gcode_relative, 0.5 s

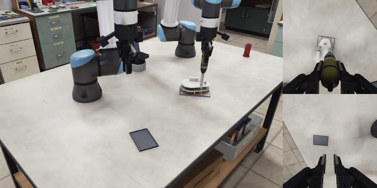R 427 -471 291, 1 -1 -100, -95 30 -1, 18. L 461 -2 204, 1 1 -100, 70 -71 0, 33. Camera 1019 -997 628, -61 62 -50, 71 70 0

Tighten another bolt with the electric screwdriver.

T2 G91 G1 X-0.5 Y0.7 Z-1.2 A0.0 B0.0 C0.0 S23.1
